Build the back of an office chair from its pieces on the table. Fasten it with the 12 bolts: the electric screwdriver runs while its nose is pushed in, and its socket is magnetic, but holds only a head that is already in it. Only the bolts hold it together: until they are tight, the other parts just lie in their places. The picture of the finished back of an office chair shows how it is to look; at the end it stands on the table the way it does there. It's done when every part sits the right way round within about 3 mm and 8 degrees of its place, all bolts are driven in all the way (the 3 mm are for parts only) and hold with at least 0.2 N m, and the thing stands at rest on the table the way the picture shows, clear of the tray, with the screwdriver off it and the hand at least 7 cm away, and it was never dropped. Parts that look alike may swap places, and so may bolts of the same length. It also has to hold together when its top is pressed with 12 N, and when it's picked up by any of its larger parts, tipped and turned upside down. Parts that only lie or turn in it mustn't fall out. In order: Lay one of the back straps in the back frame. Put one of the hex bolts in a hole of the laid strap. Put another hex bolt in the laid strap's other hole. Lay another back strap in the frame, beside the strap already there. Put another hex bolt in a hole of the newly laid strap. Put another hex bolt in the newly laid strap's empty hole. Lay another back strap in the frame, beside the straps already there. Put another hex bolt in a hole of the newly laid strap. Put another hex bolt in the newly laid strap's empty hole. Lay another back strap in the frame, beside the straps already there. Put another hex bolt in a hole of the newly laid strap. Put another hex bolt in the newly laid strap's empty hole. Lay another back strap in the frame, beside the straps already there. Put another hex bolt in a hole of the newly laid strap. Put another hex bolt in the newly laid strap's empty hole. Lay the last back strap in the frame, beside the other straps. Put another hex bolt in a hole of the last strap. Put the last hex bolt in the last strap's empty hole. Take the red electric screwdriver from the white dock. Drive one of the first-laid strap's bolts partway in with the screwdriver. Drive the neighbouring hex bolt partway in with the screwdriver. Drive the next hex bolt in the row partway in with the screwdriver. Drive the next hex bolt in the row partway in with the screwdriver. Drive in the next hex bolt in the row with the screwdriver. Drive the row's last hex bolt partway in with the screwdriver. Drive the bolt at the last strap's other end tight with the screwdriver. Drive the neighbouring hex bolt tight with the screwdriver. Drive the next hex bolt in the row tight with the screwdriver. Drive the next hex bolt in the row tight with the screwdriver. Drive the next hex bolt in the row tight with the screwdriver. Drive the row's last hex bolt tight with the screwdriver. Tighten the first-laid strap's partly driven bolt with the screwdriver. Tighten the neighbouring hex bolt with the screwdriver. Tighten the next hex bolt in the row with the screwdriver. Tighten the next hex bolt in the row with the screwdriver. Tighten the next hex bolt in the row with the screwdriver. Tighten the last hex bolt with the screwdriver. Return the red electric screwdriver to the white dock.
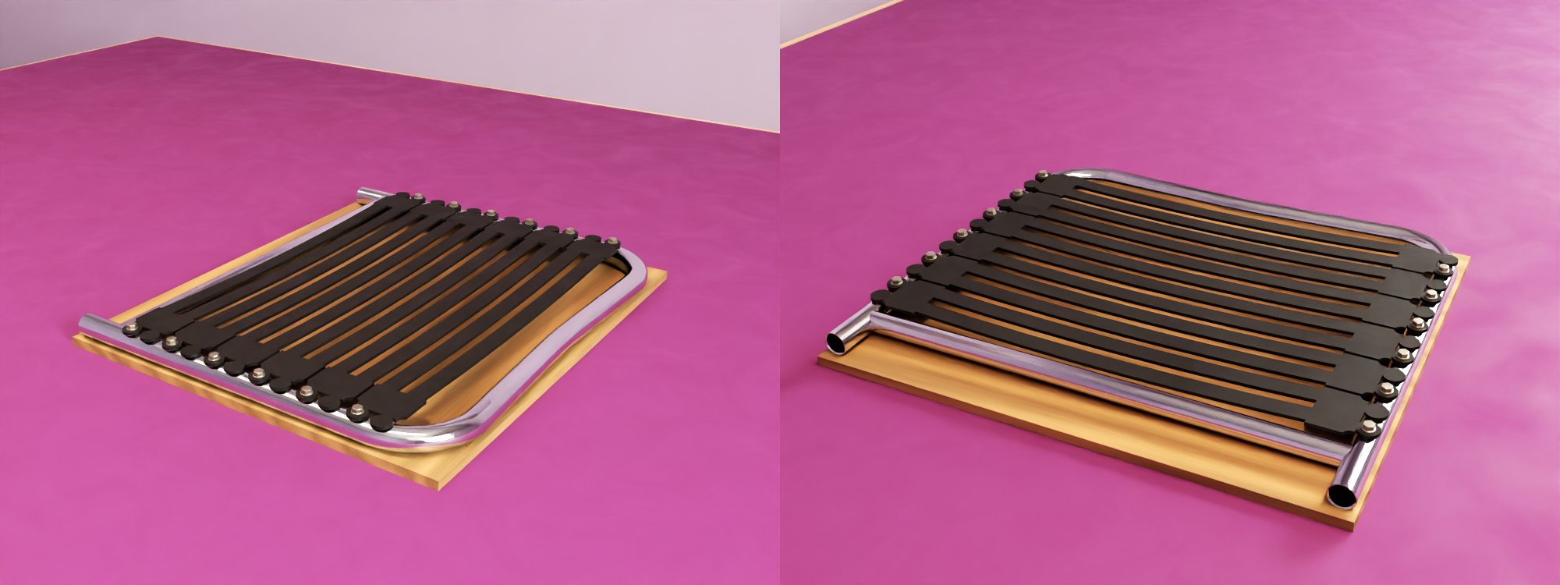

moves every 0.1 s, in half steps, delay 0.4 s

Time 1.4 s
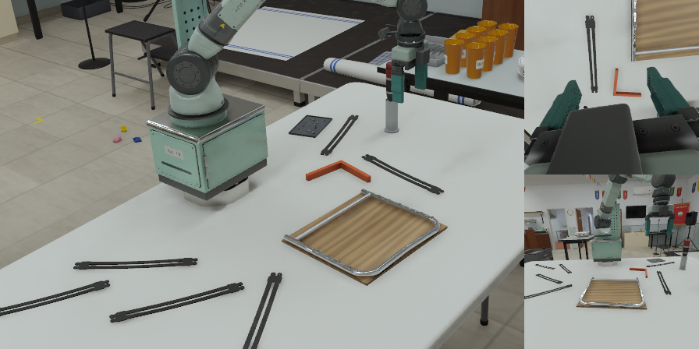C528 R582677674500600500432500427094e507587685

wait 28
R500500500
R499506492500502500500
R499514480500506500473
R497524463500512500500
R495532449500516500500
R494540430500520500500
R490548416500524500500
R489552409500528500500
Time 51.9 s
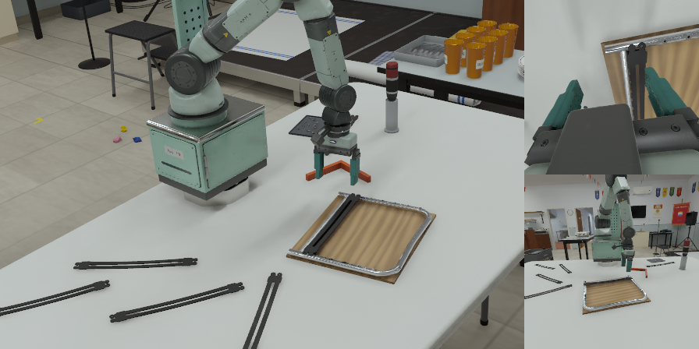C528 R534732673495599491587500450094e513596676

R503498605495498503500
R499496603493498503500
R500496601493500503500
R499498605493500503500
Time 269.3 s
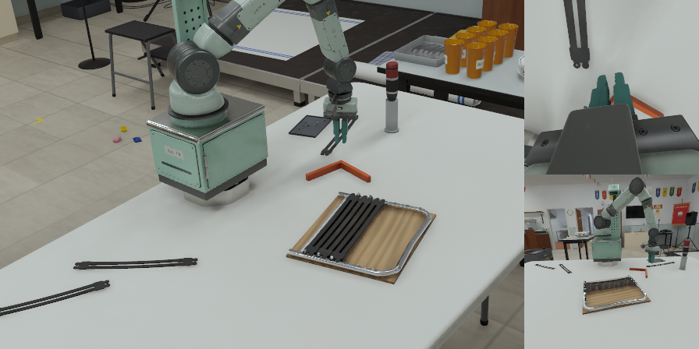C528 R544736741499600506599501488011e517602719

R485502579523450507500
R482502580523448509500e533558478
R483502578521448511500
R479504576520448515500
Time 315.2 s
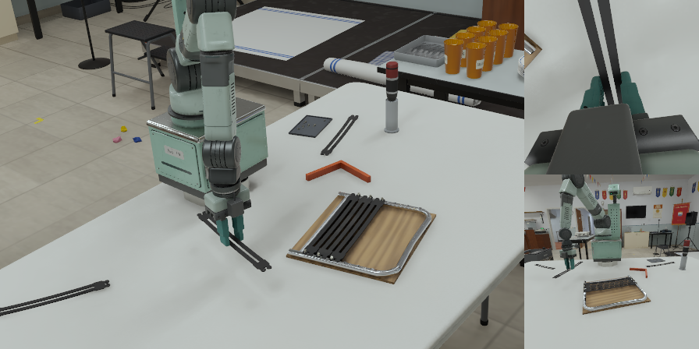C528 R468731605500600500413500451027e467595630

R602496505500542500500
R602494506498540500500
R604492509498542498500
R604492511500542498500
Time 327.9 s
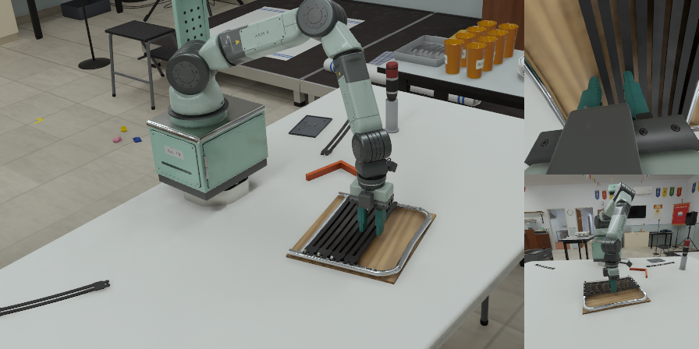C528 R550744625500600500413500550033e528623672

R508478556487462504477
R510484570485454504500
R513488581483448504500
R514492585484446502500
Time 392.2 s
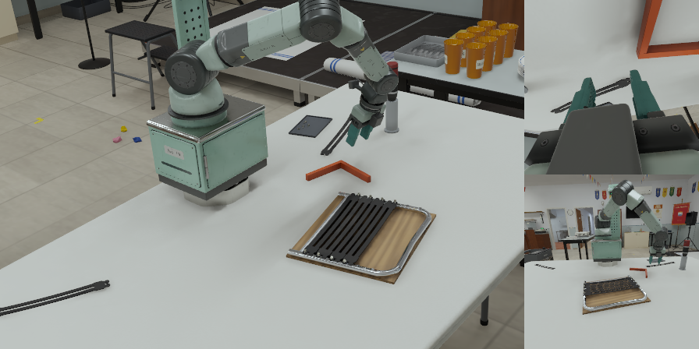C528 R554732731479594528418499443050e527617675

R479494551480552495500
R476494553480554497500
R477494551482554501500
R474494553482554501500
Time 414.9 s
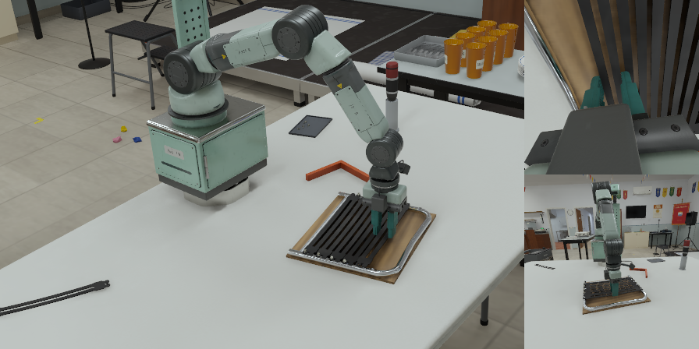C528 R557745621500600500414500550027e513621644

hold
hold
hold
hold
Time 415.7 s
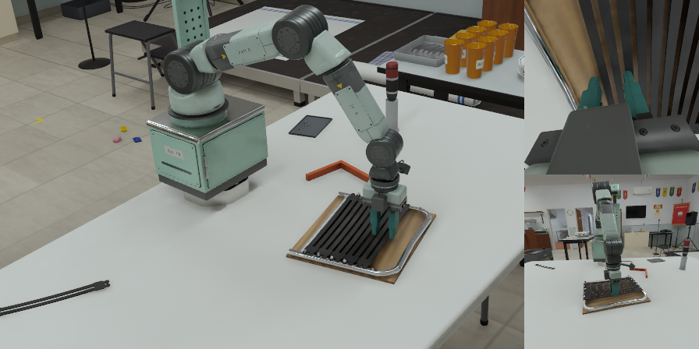C528 R557745621500600500414500550033e513621644

hold
hold
hold
hold
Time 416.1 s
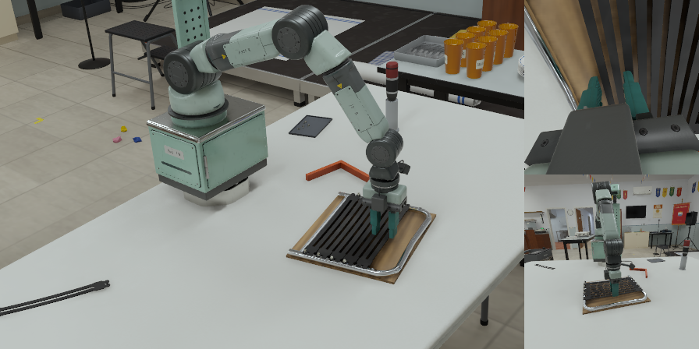C528 R557745621500600500414500550033e513621644

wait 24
R500494500
R499486504500498500500
R500480514498490500500
R500478526496480501500
R500478542495470503500
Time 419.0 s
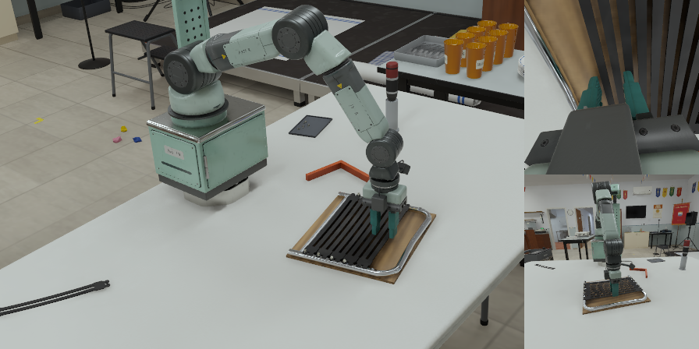C528 R557744621500600500414500550033e513621644

R500480557493460503500
R502484573492450503500
R501490577492446503477e511470550
R501492581492442501500
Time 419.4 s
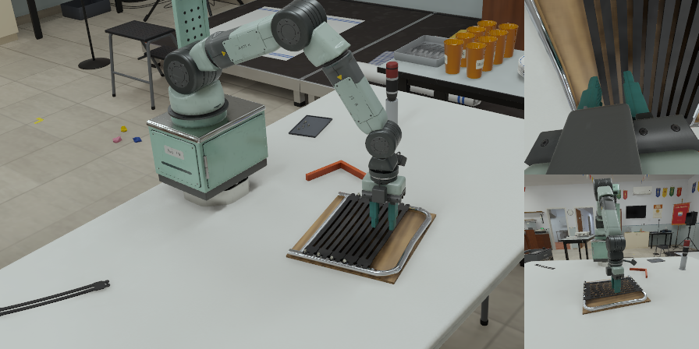C528 R557740624500600498409501542033e513617647

R500492583492442501500
R500494583490444499500
R500494583490444499500
R496494582490442497500
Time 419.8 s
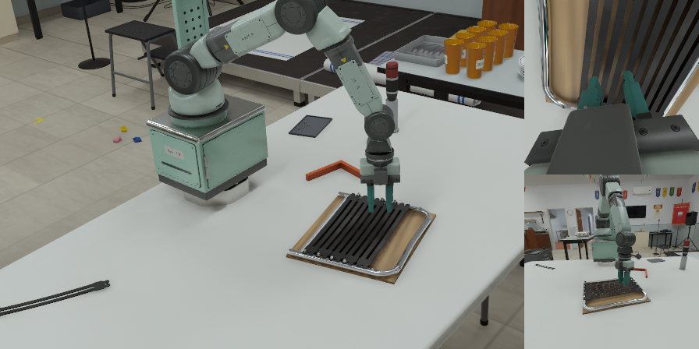C528 R557737640500600492400500506032e516610657

R492494582492442497500
R490496581493444495500
R492498582493444495500
R492502588493442493500
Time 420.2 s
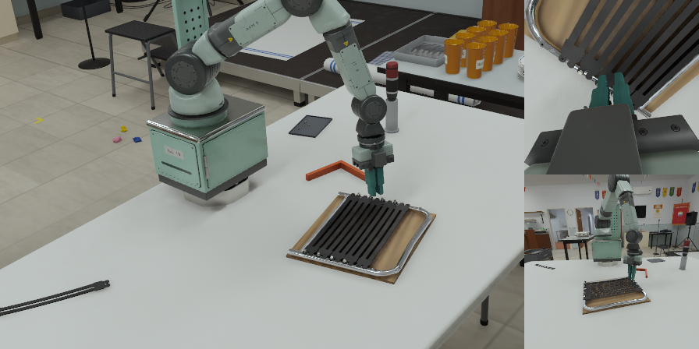C528 R557736657506599486407500464010e519605671

R492502584493444493500
R492502586495442493500
R491500579495444493500
R488502585497442492500e479518622
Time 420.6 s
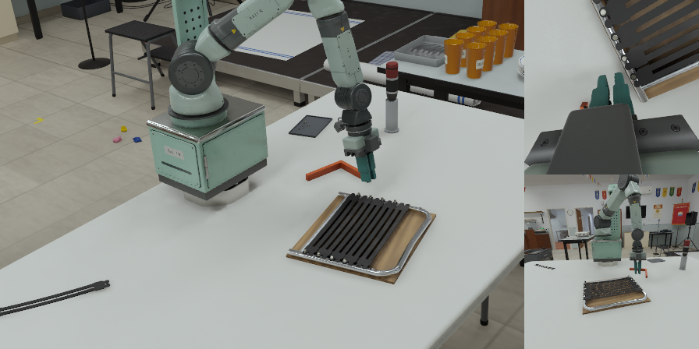C528 R555735677517597485434500425010e520601697

R486502587497444490500
R483502589497444490500
R482500586499444490500
R481500590501442490500
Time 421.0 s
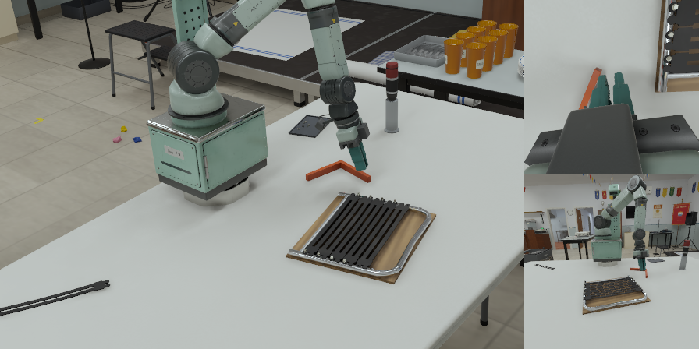C528 R553736695528596492471500404010e517603723

R479500592501442490500
R477500588501444492500e468514556
R475500589503444492500
R473500589505444491500
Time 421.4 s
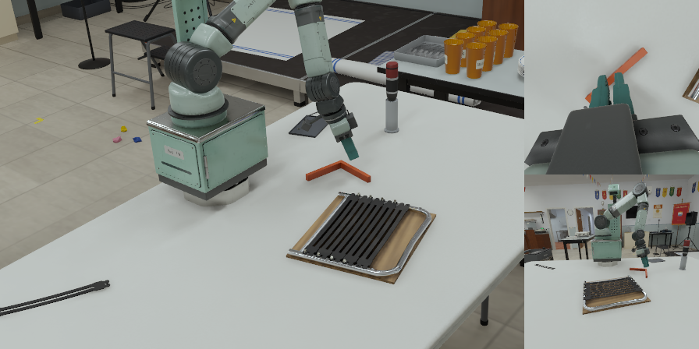C528 R549736714536593505513501401010e510607742

R471500589505442491500e475512535
R470498585507442493500
R470496583507442495500e480506523
R468498584509442495500
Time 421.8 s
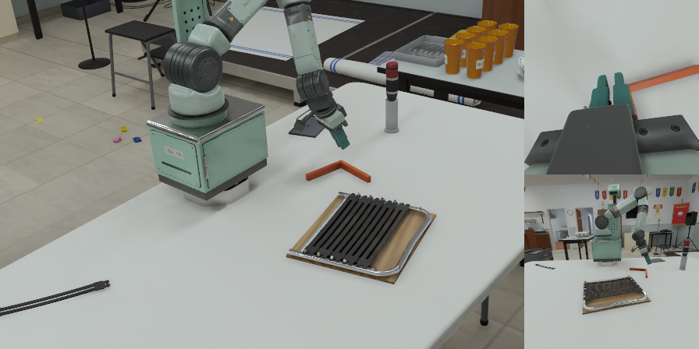C528 R544736733536591522551500414010e504610752

R466502584509442495500
R464502582509444495500e490510517
R462502579509444495500
R461504577510444497500e489516519
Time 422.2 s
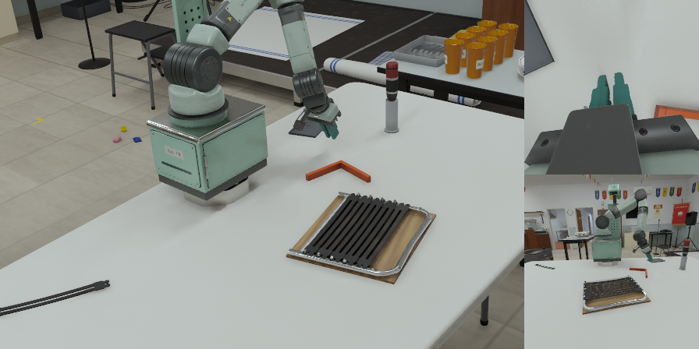C528 R538735748529588538579500439010e500611756

R457506577510442499500
R455510574510442499500
R458510571510444501500e496522516
R456512566510444501500
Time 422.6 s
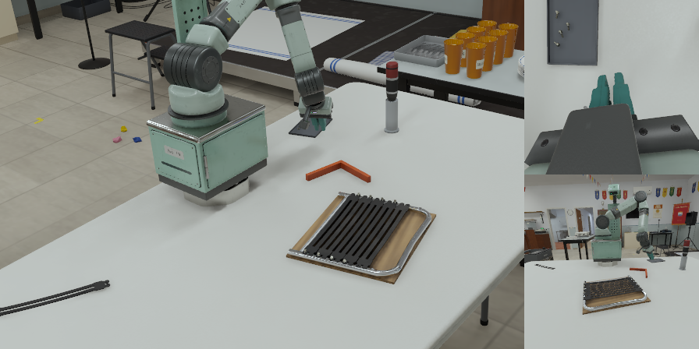C528 R530736766513584552597500476010e497613760

R459512561508448501500
R466514552508456503500e495530518
R474516539506466503500
R482516526504478501500
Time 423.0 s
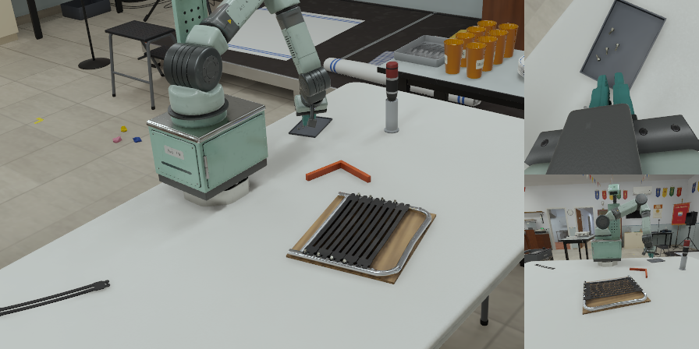C528 R520738783486580559597500523010e495618765

R490516513502488500500
R497512506
R500508502
R502504500
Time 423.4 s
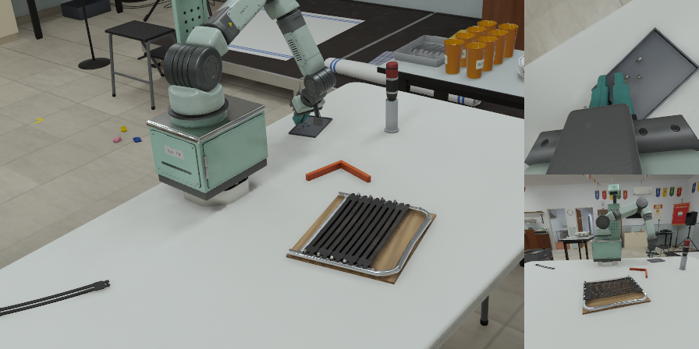C528 R514741791470577556588500547010e495623767

hold
hold
hold
hold
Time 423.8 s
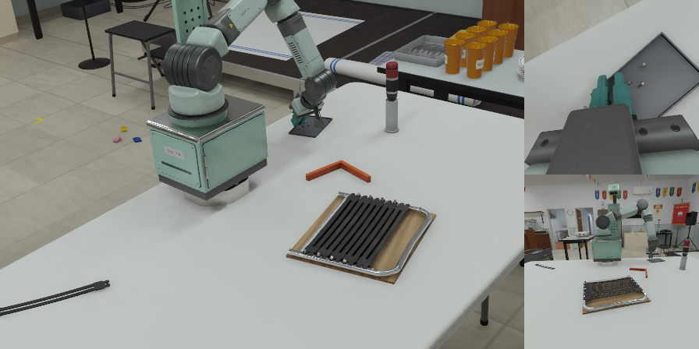C528 R514743792468577555587500550010e495626768

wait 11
R500506500
R502516500e518508490
R502520500e525508483
R502512500
R500504500
hold
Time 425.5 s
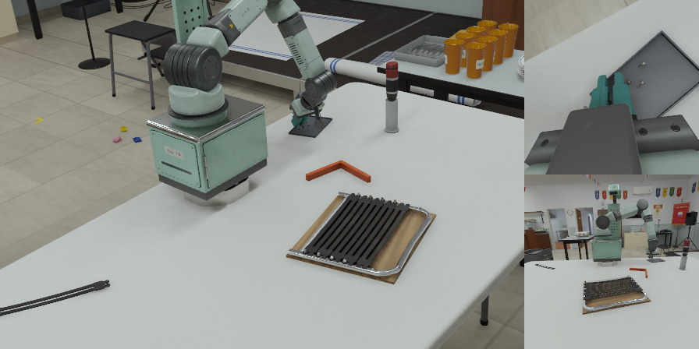C528 R514745792468577556587500550010e497627768

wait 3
R500502500e507498493
Re516496486
R500502500
Re509498491
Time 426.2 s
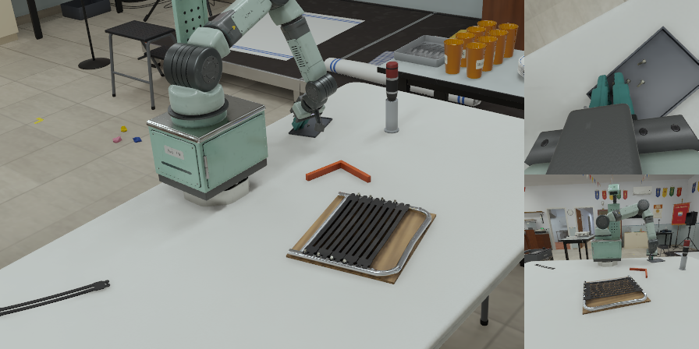C528 R514746792468577556587500550010e499627766

hold
hold
hold
hold
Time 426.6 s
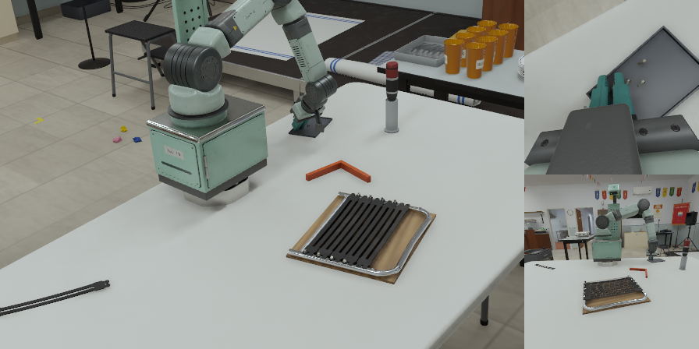C528 R514747792468577556587500550010e501627764

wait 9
R500502500500500500497
hold
hold
R500502502500500500497
hold
hold
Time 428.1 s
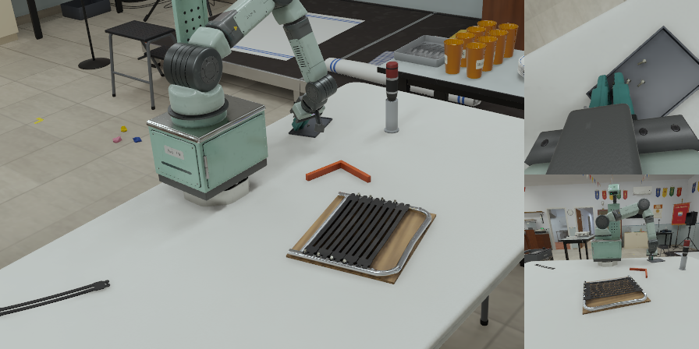C528 R514747792468577556587500550007e501626764

hold
hold
hold
hold
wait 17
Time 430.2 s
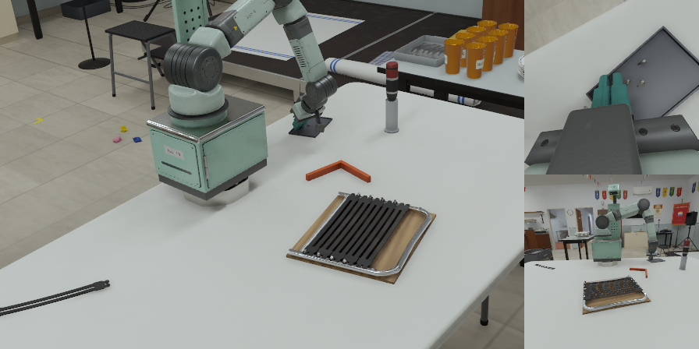C528 R514747792468577556587500550006e501626764

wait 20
R500496500
R502490498500502500500
R511480492500508500500
R523476481500516500500
R543472470500528500500
R560472462500538500500
R576474452500546500500e519476468
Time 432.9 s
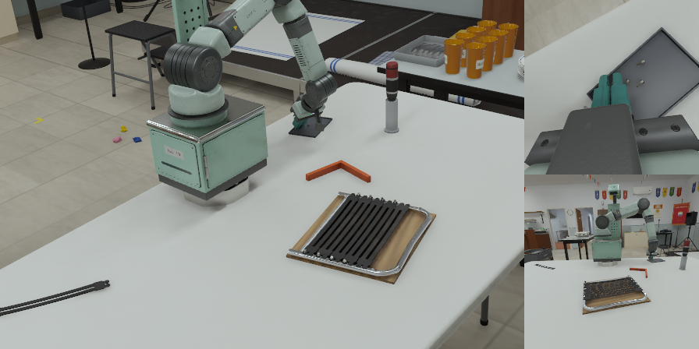C528 R514745792469577556587500549006e501625763

R583478445500552500500
R588482438500556500500
R586486436500556500500e523488465
R585488425500556500500
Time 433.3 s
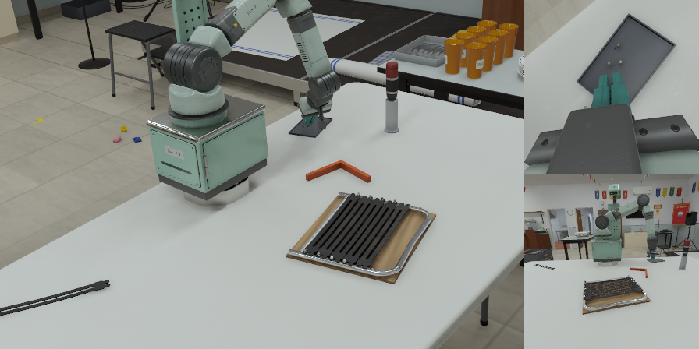C528 R527739784485577562597500523006e505619757

R578490420500556500500e520492471
R572492417500556500500
R569494415500554500500e518496474
R566496408500556500500
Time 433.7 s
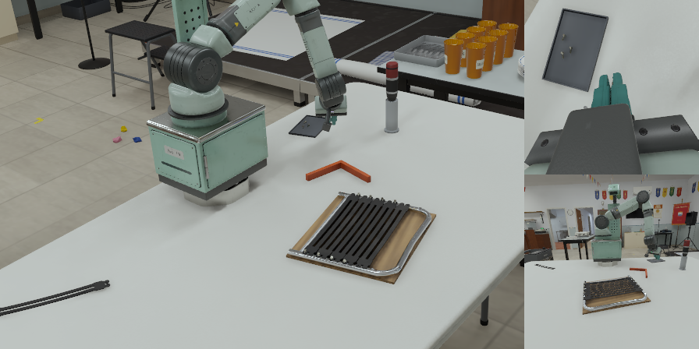C528 R545735770511577563598500482006e510616749

R560500408500554500500
R559502401498556500500e518504476
R552504402498554502500
R547502400497554504500
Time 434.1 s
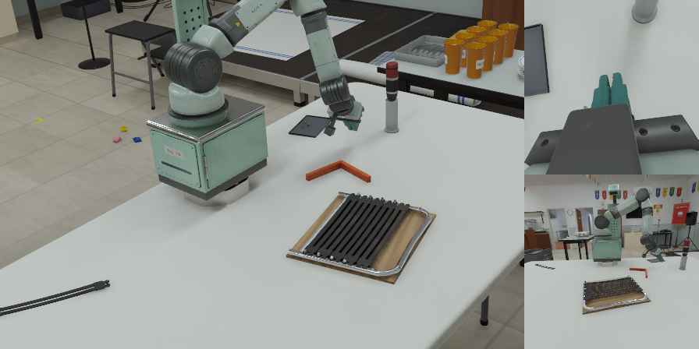C528 R558734754532577556586501449006e513615744

R543500395497554506500e512498475
R533500400495552509500
R527502395494552513500
R521502396495550518500
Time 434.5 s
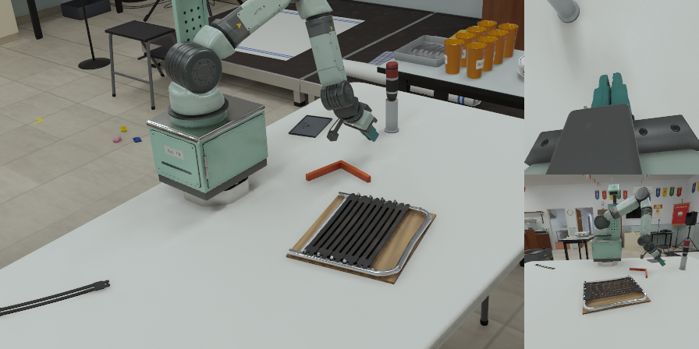C528 R571735730552578535555501416006e518615736

R515502393497550522500
R509500392498550526500
R505502396500548528500
R500502403501546524500
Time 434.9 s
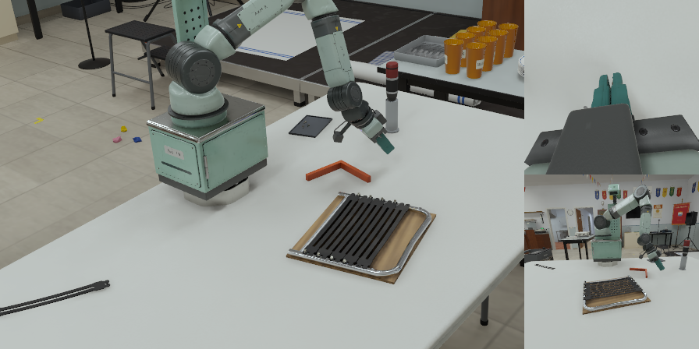C528 R577735709553584512520501402006e521613728

R496502413501542520500
R494502414505540521500
R492502404507544523500
R486500399511548524500
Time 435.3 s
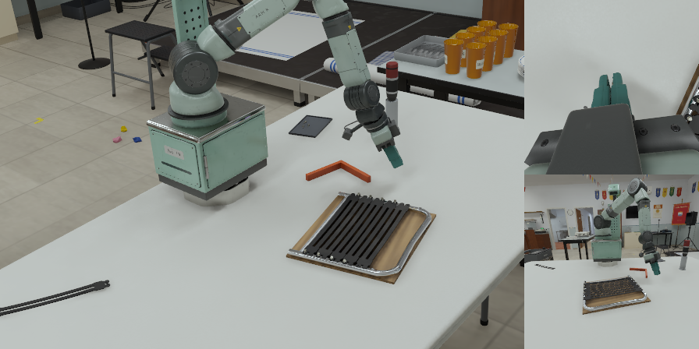C528 R579736689540592497488502401006e524609710

R480500400515550524500
R476502400517550523500
R472502401517550521500
R469500403520548519500
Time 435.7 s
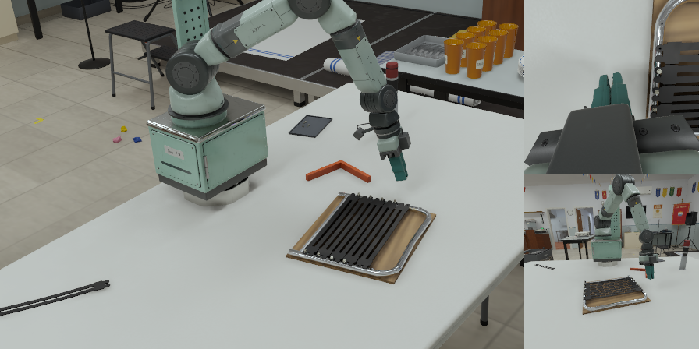C528 R577736667520597490453501412006e521610670

R467500406520548517500
R461502404522550515500
R460502411522548513500
R456502409525550512500
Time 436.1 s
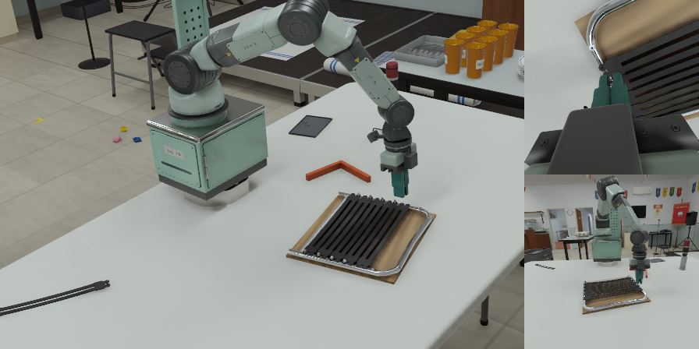C528 R572736649504600497428501431006e516615653

R456504415525548508500
R454506415523548505500
R453504419524548503500
R449504418526548502500
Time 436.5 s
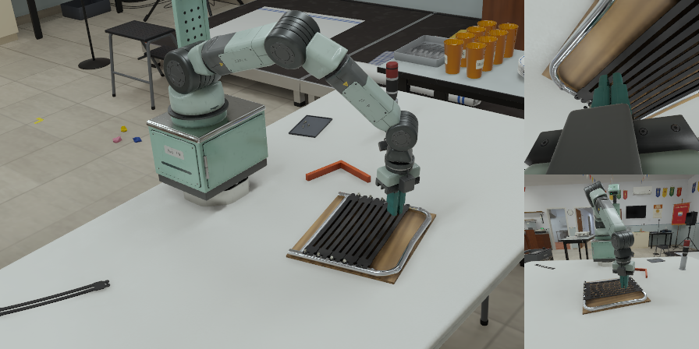C528 R563736627495599516406501466006e506625634

R446504424526546500500
R444506423525546497500e428546449
R441508421525548495500
R445510430523544493500
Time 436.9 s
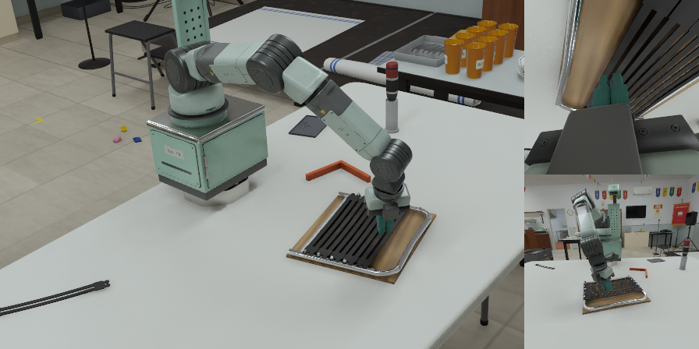C528 R553737609501594535400501501006e495634622

R452510441519540493500
R460510454515530494500
R472512468510520497500
R485512480506512499500
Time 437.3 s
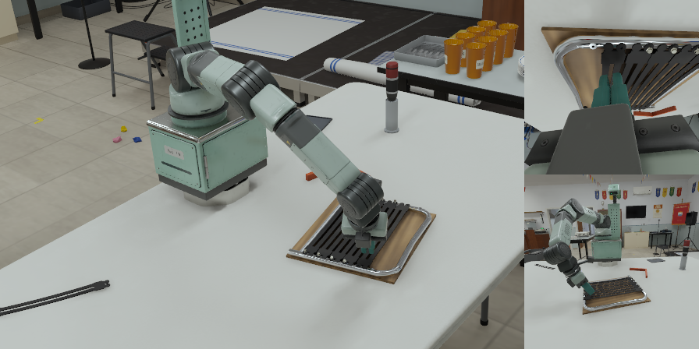C528 R542738595516587547405501531006e484641614

R493510491502506498500
hold
R500504502
hold
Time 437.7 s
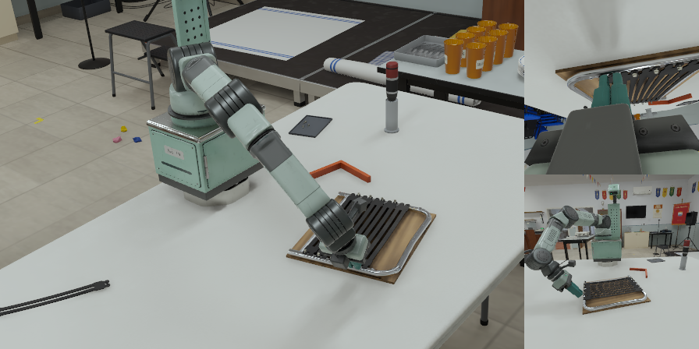C528 R535741586529581551413500550006e474650609

hold
hold
hold
hold
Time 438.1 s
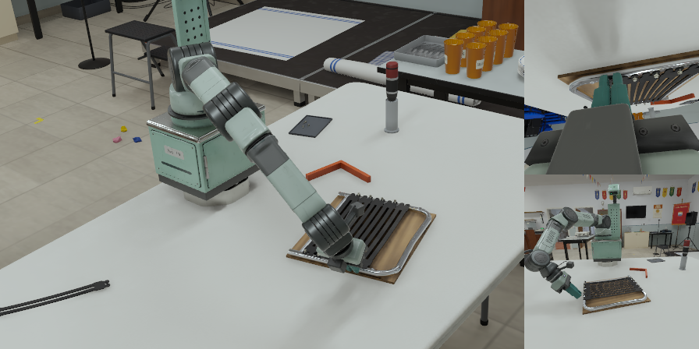C528 R534742585530580551414500551006e473651609

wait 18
R503502505
R508508511
R512512518
hold
hold
R500500500
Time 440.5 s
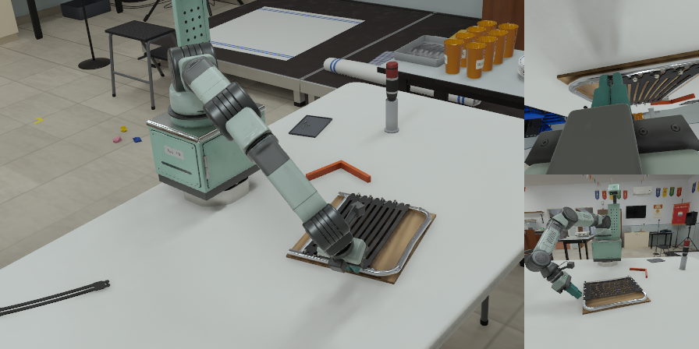C528 R535742586530581551414500550006e473651609

hold
hold
hold
hold
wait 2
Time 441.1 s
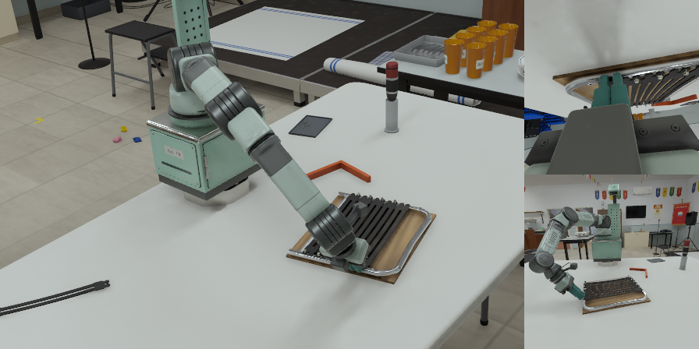C528 R536743588530581551414500550006e474651609

hold
hold
hold
hold
hold
R500502500
R500506500
R500506500
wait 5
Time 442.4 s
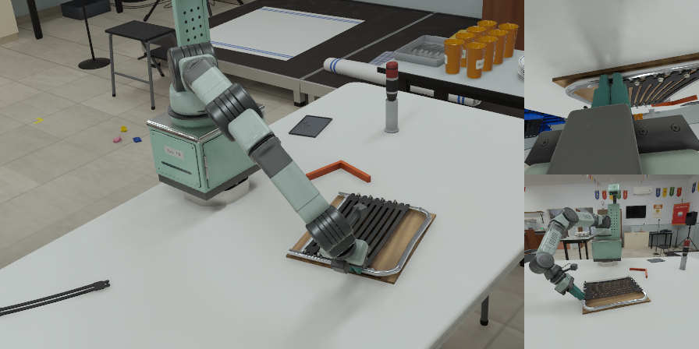C528 R536744588530581551414500550006e474651609

hold
hold
hold
hold
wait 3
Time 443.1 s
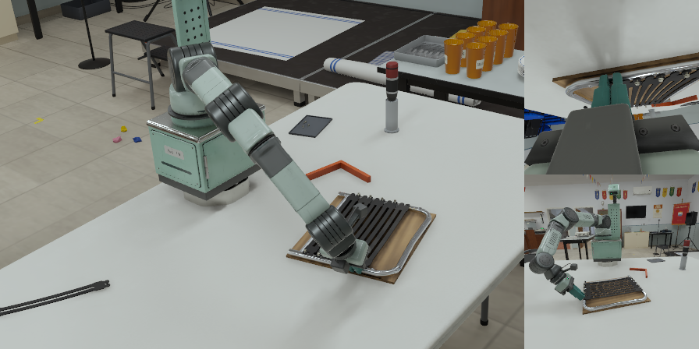C528 R536744588530581551414500550006e474651609

R500500500500500500505
hold
hold
hold
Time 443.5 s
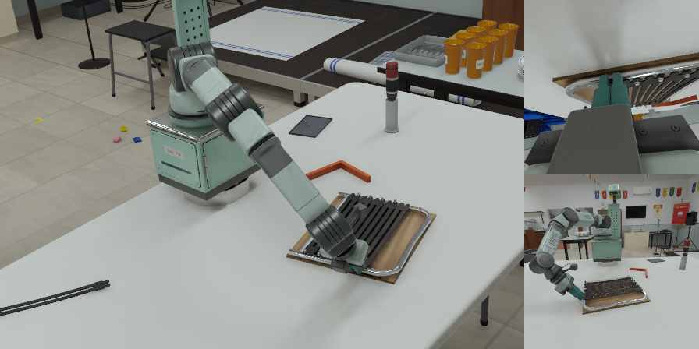C528 R536744588530581551414500550006e474651609

hold
hold
hold
hold
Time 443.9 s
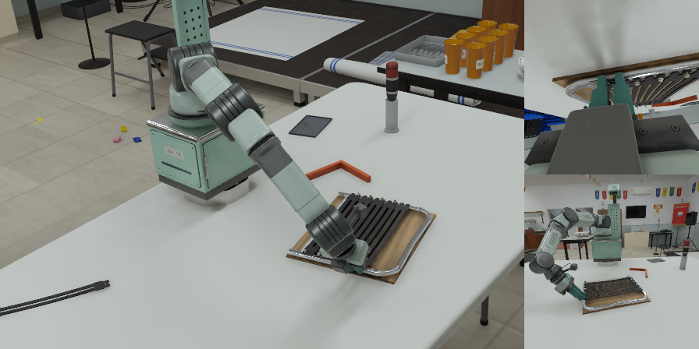C528 R536744588530581551414500550011e474651609

hold
hold
hold
hold
